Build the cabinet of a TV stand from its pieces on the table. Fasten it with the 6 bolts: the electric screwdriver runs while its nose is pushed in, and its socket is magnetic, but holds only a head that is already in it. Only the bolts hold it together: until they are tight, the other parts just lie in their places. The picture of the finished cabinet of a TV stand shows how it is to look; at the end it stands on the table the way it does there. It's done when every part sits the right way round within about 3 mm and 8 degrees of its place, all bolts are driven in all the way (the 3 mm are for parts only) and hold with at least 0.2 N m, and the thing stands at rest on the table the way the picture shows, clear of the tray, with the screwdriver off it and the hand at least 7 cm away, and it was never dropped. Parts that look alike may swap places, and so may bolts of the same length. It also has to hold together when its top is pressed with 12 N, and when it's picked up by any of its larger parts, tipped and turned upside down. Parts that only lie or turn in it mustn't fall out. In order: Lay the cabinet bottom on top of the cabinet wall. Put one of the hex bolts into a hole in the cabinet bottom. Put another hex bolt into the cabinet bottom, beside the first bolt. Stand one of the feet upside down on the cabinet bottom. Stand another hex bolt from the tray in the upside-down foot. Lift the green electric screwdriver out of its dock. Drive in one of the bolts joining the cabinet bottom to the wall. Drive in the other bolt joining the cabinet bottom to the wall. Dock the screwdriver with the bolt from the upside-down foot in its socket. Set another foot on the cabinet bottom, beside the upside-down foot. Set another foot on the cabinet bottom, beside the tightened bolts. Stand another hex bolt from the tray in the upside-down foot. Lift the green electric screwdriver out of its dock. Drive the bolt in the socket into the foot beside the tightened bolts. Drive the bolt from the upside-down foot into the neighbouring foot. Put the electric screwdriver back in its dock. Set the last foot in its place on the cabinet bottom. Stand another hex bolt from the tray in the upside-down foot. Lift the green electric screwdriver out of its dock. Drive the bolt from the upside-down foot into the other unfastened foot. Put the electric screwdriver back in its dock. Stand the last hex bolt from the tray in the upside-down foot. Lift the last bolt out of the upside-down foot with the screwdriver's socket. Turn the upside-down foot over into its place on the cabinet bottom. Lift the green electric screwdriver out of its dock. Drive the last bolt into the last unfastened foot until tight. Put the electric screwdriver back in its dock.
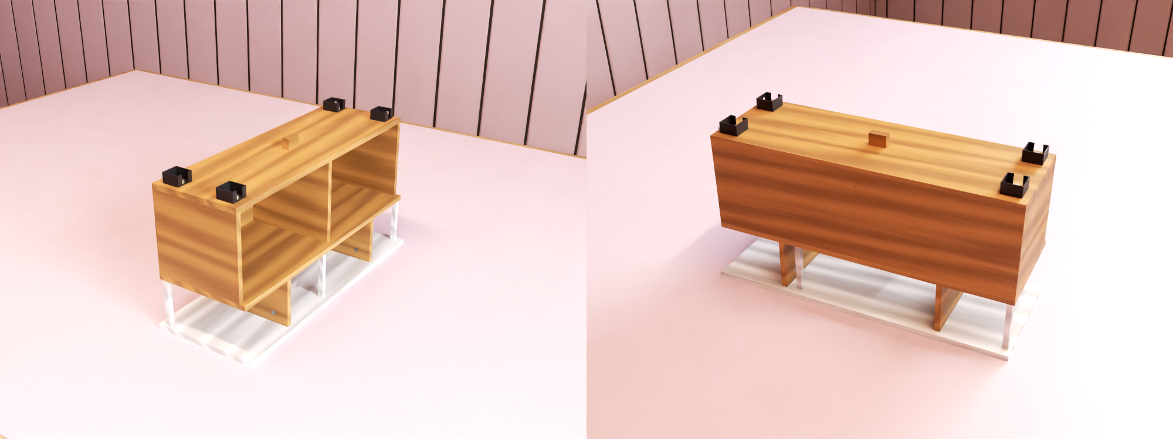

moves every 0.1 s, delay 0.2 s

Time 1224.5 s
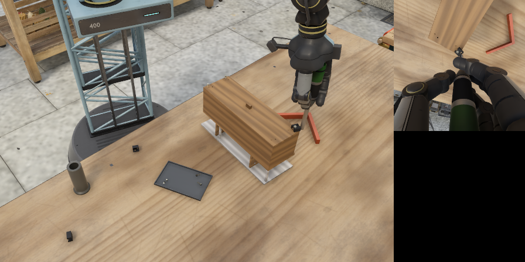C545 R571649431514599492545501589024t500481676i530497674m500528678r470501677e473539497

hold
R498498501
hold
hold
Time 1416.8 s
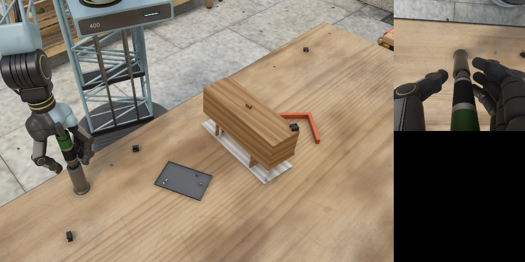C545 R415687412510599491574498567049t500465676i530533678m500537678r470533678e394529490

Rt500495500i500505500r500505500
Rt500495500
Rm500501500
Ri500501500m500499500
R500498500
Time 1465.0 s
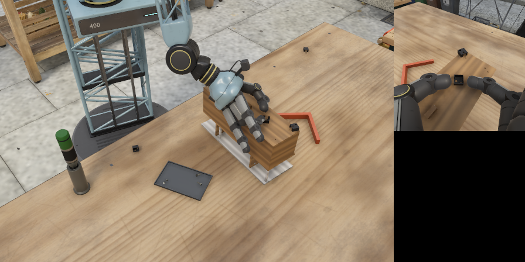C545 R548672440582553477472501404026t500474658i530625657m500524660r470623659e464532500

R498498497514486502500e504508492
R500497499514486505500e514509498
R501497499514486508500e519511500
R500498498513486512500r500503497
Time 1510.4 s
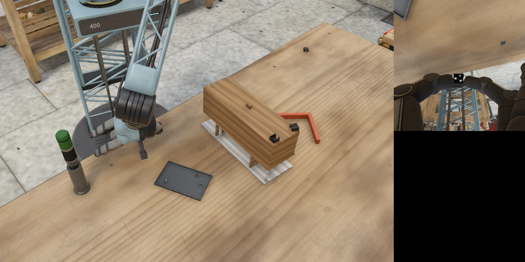C545 R454698449484586548405500467017t500478657i530616664m500518660r470615665e489557494

R503471501507484490500
R503474502507484490500
R503475502507485490500
R504476502507485490500
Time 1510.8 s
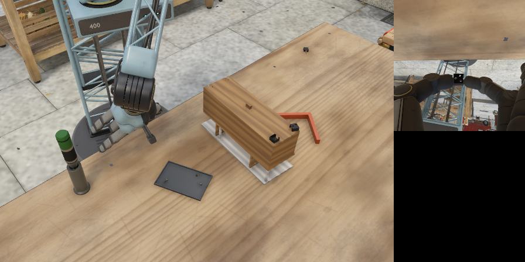C545 R456686449484584552416516448017t500478657i530616664m500518660r470615665e482548496

R503477501507485490500
R503477502507485490500e489489503
R503476502507485489500
R504476502507485489500
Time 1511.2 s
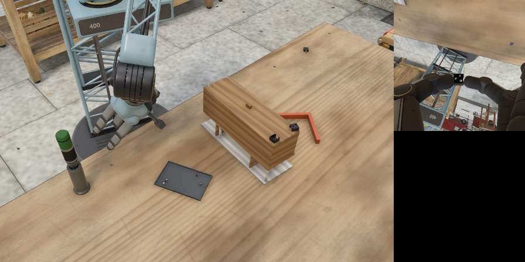C545 R457676450484581556433533434017t500478657i530616664m500518660r470615665e477542497

R505476502507485489500
R506477503507485489500
R507478503507485489500
R508478503506485489500
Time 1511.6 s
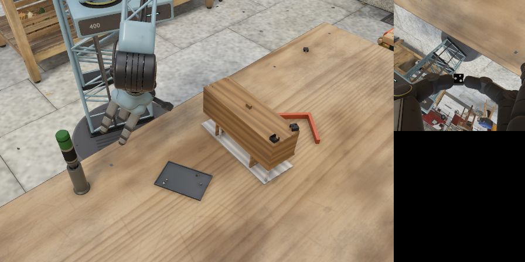C545 R459666451484578560455548425017t500478657i530616664m500518660r470615665e471537498

R510479504506485489500
R511479506507485489500
R511480507507485489500
R513481508507486489500
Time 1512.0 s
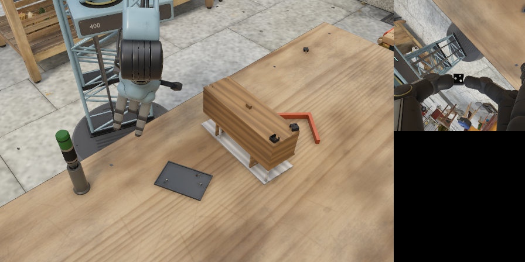C545 R463657453483576563481560422017t500478657i530616664m500518660r470615665e467533500

R514482509507486489500
R515484509507486489500
R516485509507486489500
R517486510507486488500
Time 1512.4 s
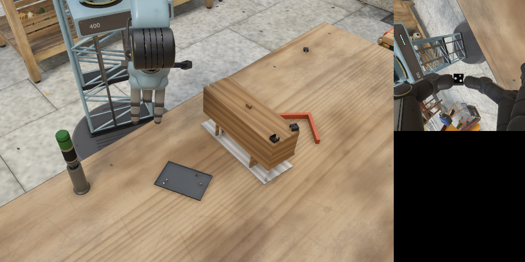C545 R469650456481573566507568427017t500478657i530616664m500518660r470615665e464530502

R519488511507486488500
R520491511507486488500
R520492511507486489500e504500502
R520493512507486488500
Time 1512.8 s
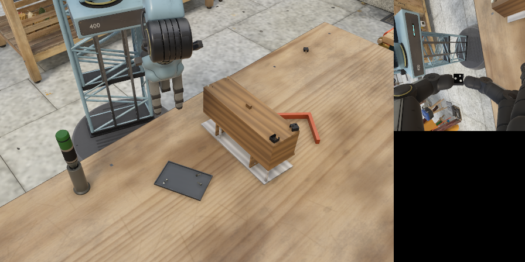C545 R476645461480570569533571438017t500478657i530616664m500518660r470615665e463529503

R521495512508486488500
R521497511508486488500
R522498510507486488500
R522498512507487488500
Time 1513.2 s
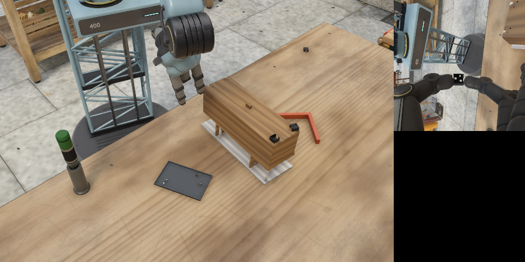C545 R485642465477566571556569454017t500478657i530616664m500518660r470615665e464529503

R521499513507487488500
R522501512508487488500
R523501511508486488500
R522502511507487488500
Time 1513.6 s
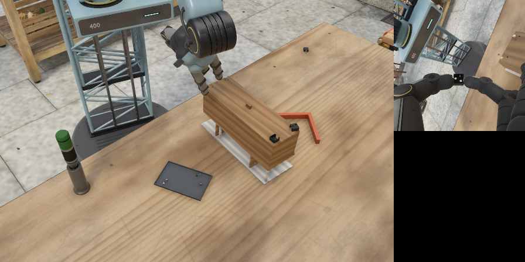C545 R494642470474564573575561474017t500478657i530616664m500518660r470615665e466531502

R521503512507487488500
R521503512508487488500
R522504512508487488500
R522505511508487488500
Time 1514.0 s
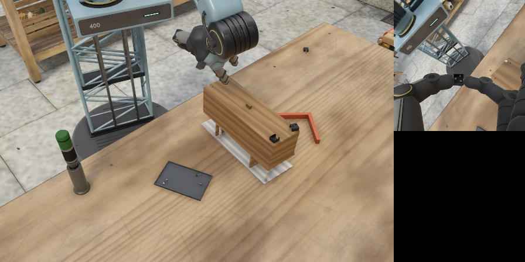C545 R502643474471561573586550493017t500478657i530616664m500518660r470615665e468533501

R521507512508487488500
R521509512508487488500e511511495
R520510512508487488500
R519512511508488488500
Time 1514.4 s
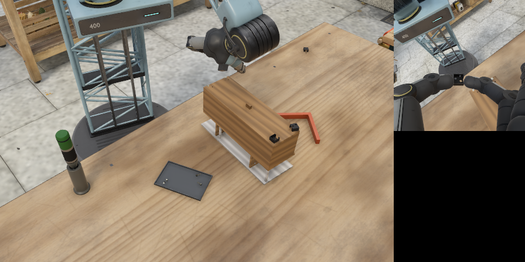C545 R512646479466558574593532518017t500478657i530616664m500518660r470615665e472538498

R518514509508488487500
R517519508508488488500
R516524508508488488500
R515532508508488489500
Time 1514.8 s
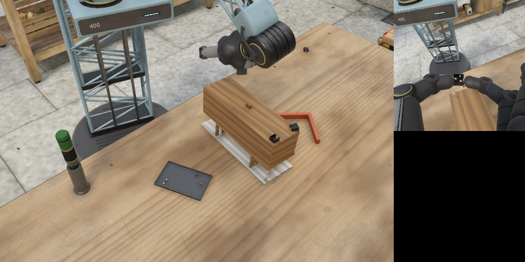C545 R519652483462556574592512538017t500478657i530616664m500518660r470615665e476544494

R513537507507490490500
R510537506505493493500
R507533504503496496500
R505526503501498497500
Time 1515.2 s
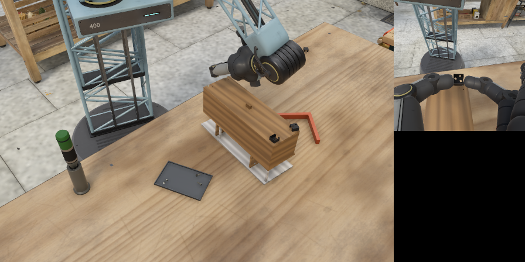C545 R525666486459553574586496551016t500478657i530616664m500518660r470615665e481555488

R503519502e507510499
R501510501
hold
hold
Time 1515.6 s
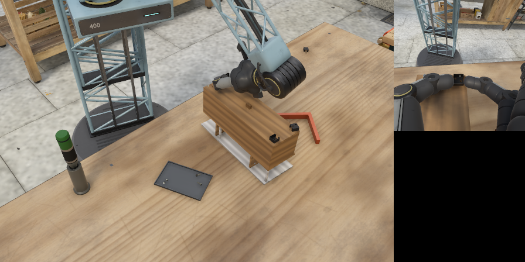C545 R526674487458553574585493553016t500478657i530616664m500518660r470615665e484561487

hold
hold
hold
hold
hold
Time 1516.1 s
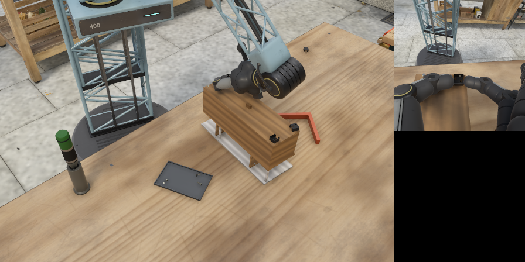C545 R526674487459554574585493553016t500478657i530616664m500518660r470615665e484561487

hold
hold
hold
hold
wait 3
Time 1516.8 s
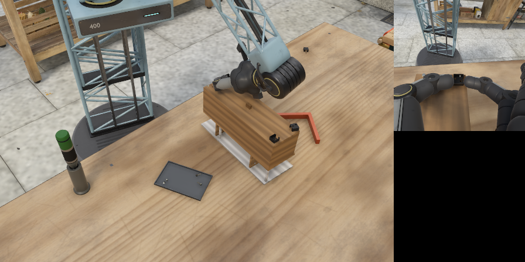C545 R526674487459554574585493553016t500478657i530616664m500518660r470615665e484561487

hold
hold
hold
hold
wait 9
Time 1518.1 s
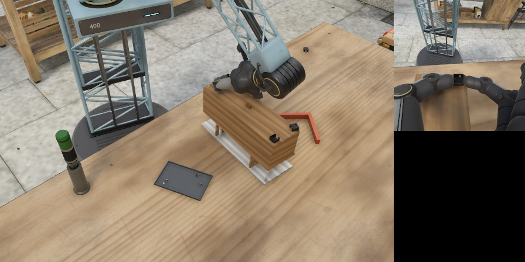C545 R526674487459554574585493553016t500478657i530616664m500518660r470615665e484561487

hold
hold
hold
hold
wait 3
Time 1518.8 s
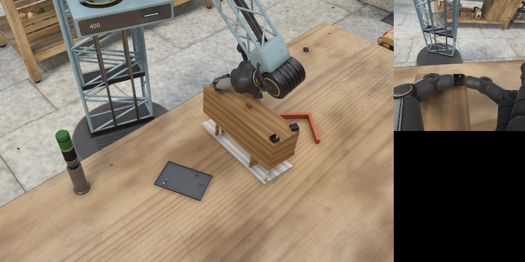C545 R526674487459554574585493553016t500478657i530616664m500518660r470615665e484561487

hold
hold
hold
hold
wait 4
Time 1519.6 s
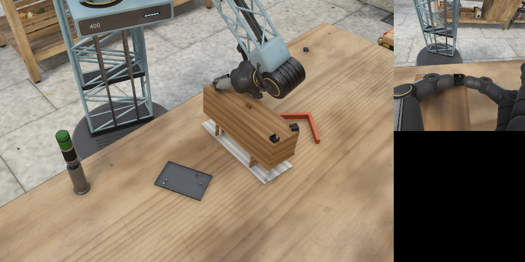C545 R526674487459554574585493553016t500478657i530616664m500518660r470615665e484561487

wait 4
R499501501
hold
R499501500
R500501500
hold
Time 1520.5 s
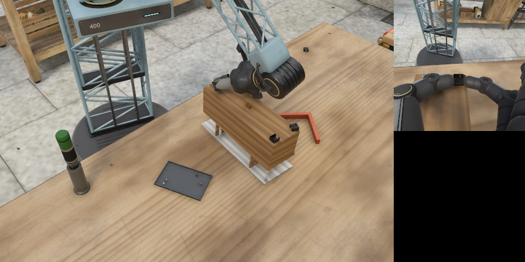C545 R526674487459554574585493553016t500478657i530616664m500518660r470615665e484561487

R500501500
hold
R499501500
hold
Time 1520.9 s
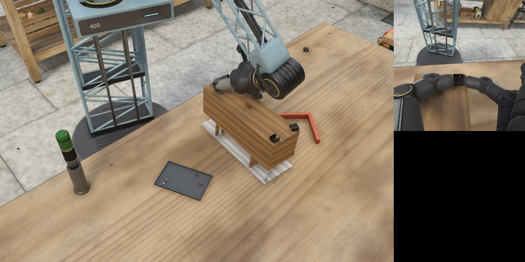C545 R526675487459554574585493553016t500478657i530616664m500518660r470615665e484561487

hold
R500500500
hold
hold
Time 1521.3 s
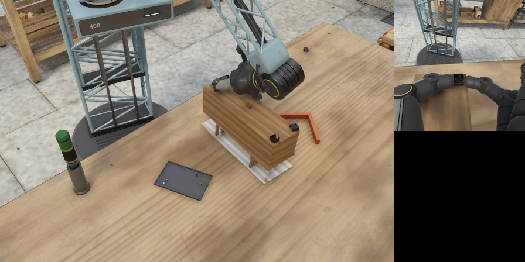C545 R526675487459554574585493552016t500478657i530616664m500518660r470615665e484561486

hold
hold
hold
hold
hold
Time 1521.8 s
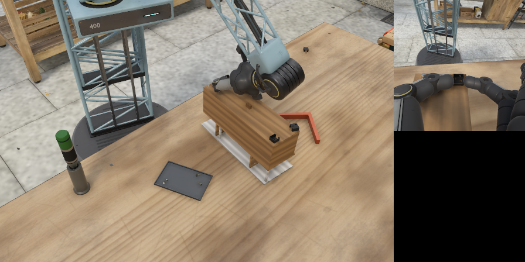C545 R526675487459554574585493553016t500478657i530616664m500518660r470615665e484561486

hold
hold
hold
hold
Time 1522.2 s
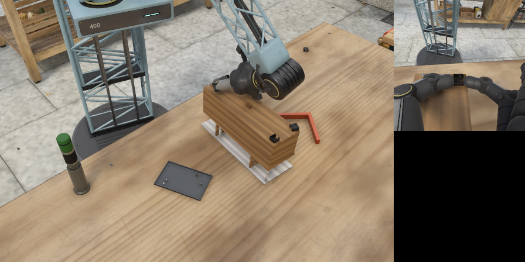C545 R526675487459554574585493553016t500478657i530616664m500518660r470615665e484561486

hold
hold
hold
hold
hold
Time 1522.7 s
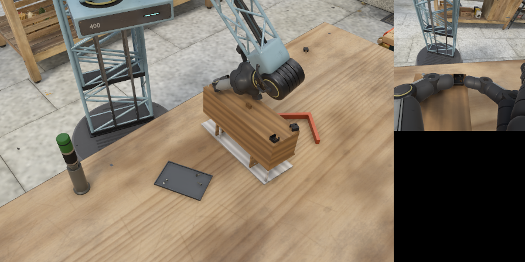C545 R526675487459554574585493553016t500478657i530616664m500518660r470615665e484561486

hold
hold
hold
hold
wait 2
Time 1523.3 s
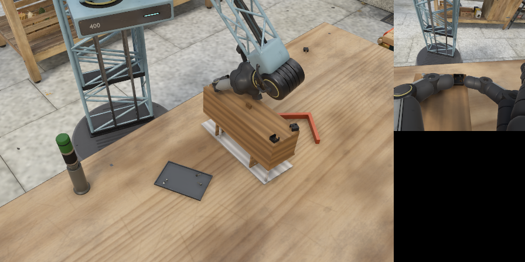C545 R526675487459554574585493553016t500478657i530616664m500518660r470615665e484561486

hold
hold
hold
hold
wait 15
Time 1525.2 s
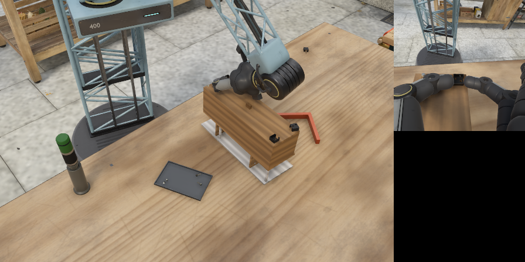C545 R526675487459554574585493553016t500478657i530616664m500518660r470615665e484561486

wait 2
Rm500499500
Rt500500501m500499500
Rt500499500m500501500
hold
Rt500498500m500502500
Rm500502500
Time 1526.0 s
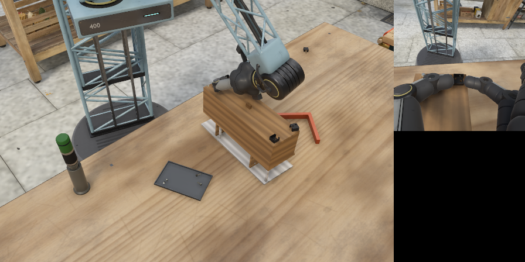C545 R526675487459554574585493552017t500478658i530616664m500518660r470615665e484561486

Rt500497500i500503498m500504500r500503498
Ri500506495r500506495
Ri500507495m500503500r500507494
Ri500506495r500506495
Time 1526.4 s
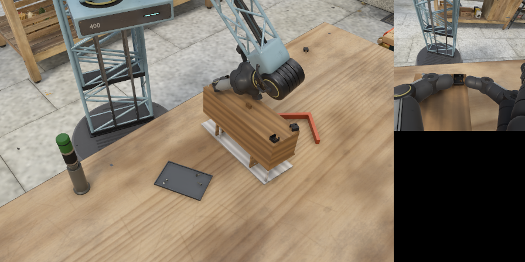C545 R526675487459554574585493553021t500476658i530616664m500521660r470616664e484561486

R500499499r500505496
R500498499i500502498
R501496498
R501495497
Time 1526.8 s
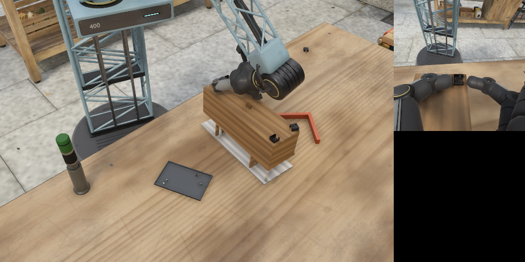C545 R526675487459554574585493553026t500475658i530624658m500523660r470624657e484561486

R501495498
hold
hold
hold
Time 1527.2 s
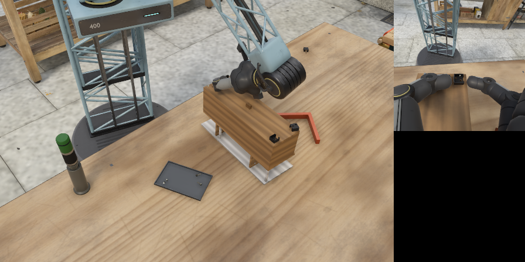C545 R526673486459554574585493552026t500474658i530624657m500524660r470625657e484561487

hold
hold
hold
hold
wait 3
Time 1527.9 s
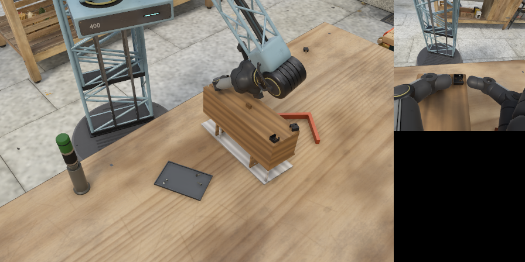C545 R526673486459554574585493553026t500474658i530624657m500524660r470625657e484561487

hold
hold
hold
hold
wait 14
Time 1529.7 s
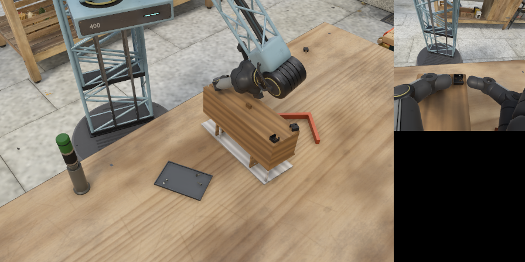C545 R526673486459554574585493553026t500474658i530624657m500524660r470625657e484561487

hold
hold
hold
hold
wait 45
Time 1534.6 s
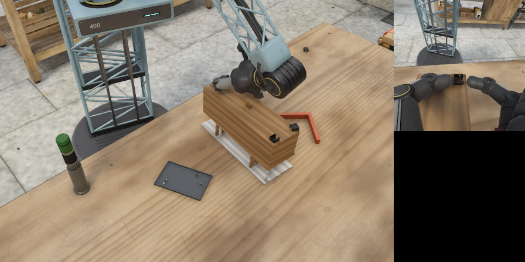C545 R526673486459554574585493553026t500474658i530624657m500524660r470625657e484561487

hold
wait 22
R500495497t500504500m500496500
R501488493t500505500m500495500
R498479486498502500500m500495500
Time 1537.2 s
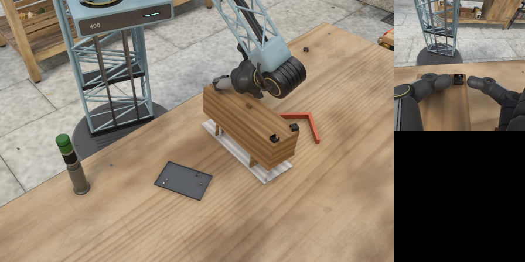C545 R526673486459554574585493553026t500474658i530624657m500524660r470625657e484560487

R494472479496505501500t500504500m500495500
R488472471493509502500t500503500m500495500
R485477464490513502500t500503500
R483485461487516502500t500503500
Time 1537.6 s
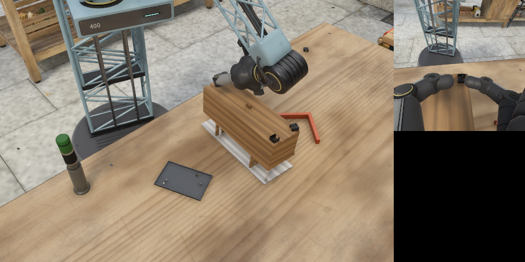C545 R525664479462556573587496549015t500479658i530624657m500518660r470625657e479555487

R483490461486517502500t500500499i500499501m500498499r500499501
R483494461485518502500t500500499i500496504m500498499r500497502
R483497461485518503500t500500499i500494505m500498499r500496503
R482499461485518503500i500494505r500497503
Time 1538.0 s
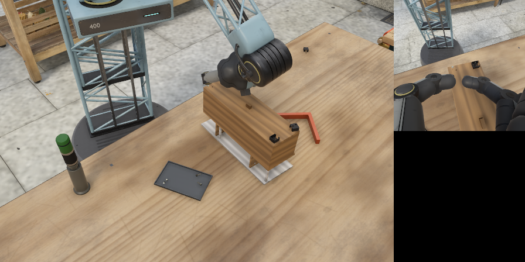C545 R519659464476568569596506528010t500481658i530624657m500514660r470624657e470547488

R482501461485518502500i500497502r500495504
R482504461484518502500i500497502r500495504e489486507
R482508462484518502500t500502501i500507494m500502501r500504496
R484515466484517502500
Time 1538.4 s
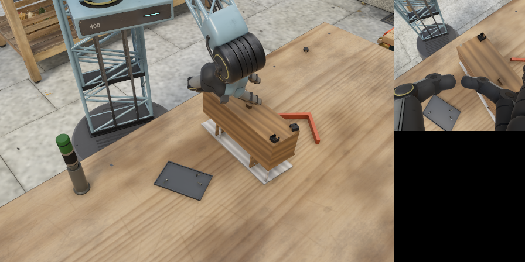C545 R512659447490581558599513500008t500482657i530618662m500513659r470619662e464541489

R485522469484518502500
R487528474484518502500
R490533480484518502500
R494537486484517502500
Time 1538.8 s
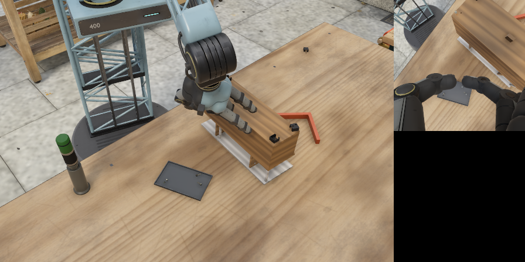C545 R506665434499590543596514475008t500483658i530624657m500514660r470623658e462539490

R496540489484517503500
R498542492484518503500
R498544494484518502500
R497543495485516502500
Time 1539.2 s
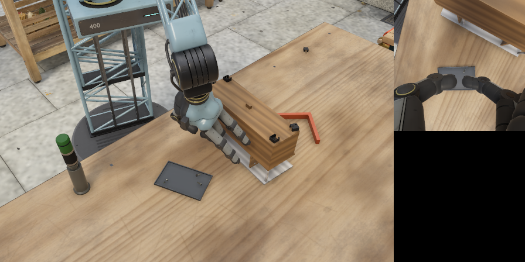C545 R502682426503598521584509446008t500483658i530625657m500515660r470624657e466539493

R497543496487513502500e525512505
R499540496490510502500
R499535497493506501500
R499527498
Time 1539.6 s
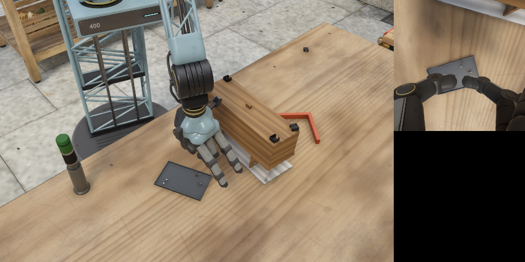C545 R501699423503600502570499428008t500483658i530625657m500515660r470624657e474544494

R499521499498501500500
R500514500
R501506501
hold
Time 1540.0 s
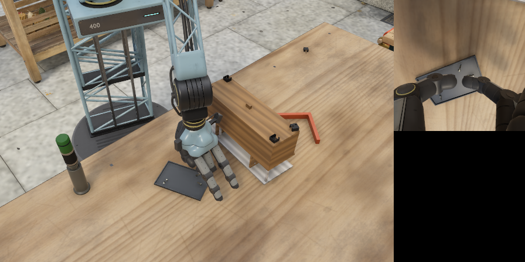C545 R501710422502600497566496425008t500483658i530625657m500515660r470624657e477549491

hold
hold
hold
hold
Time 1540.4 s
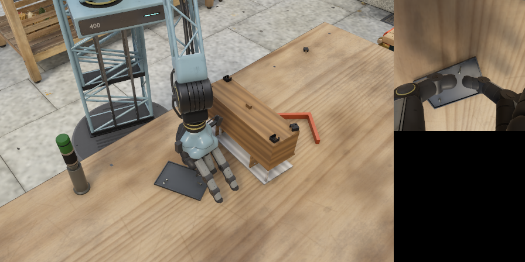C545 R501711422502600497566496425008t500483658i530625657m500515660r470624657e477549491

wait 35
R500501500
R501503500
R501505500
R502506500
R502506500
R501505500
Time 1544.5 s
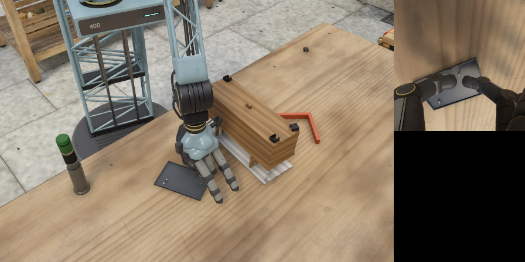C545 R501712422502600497566496425008t500483658i530625657m500515660r470624657e478550490

R500505500
R500505500
R500505500
R500504500
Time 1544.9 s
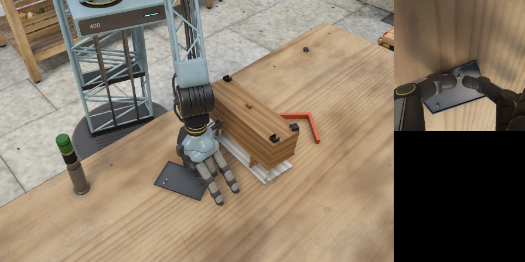C545 R502714422502600497566496425008t500483658i530625657m500515660r470624657e478552489

R499504500
R500504500
R500505500
R500500500
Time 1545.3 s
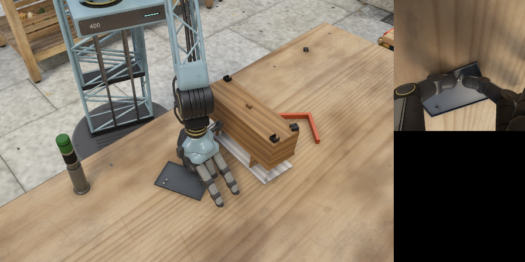C545 R502716422502600497566496425008t500483658i530625657m500515660r470624657e479553488

hold
hold
hold
Rt500499500
